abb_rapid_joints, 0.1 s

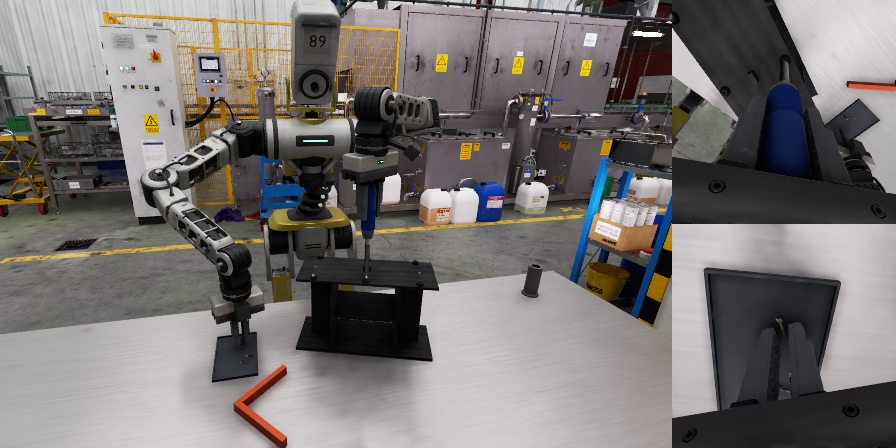R joints 67 44 -97 84 75 -66 26, 460 -244 24, 0 0 -100, -32 95 0, 10. L joints 106 6 -96 53 106 -96 78, 541 35 350, -2 0 -100, 50 -86 -1, 29. Torso joints 450. Base. Camera 1197 -186 570, -92 21 -34, 22 97 1
T_ROB_R: MoveAbsJ [67.1,43.7,-96.6,84.0,74.7,-66.3,25.9], vmax, fine, tool0;
T_ROB_R: g_MoveTo 9.7;
T_ROB_L: MoveAbsJ [106.0,5.7,-96.3,53.2,106.3,-96.4,77.6], vmax, fine, tool0;
T_ROB_L: g_MoveTo 29.2;
Set_torso [450.5];
Set_base [0.0,0.0,0.0];

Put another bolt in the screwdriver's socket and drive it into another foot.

T_ROB_R: MoveAbsJ [66.5,43.3,-96.7,83.3,74.4,-65.7,25.7], vmax, fine, tool0;
T_ROB_R: g_MoveTo 9.8;
T_ROB_L: g_MoveTo 0.4;
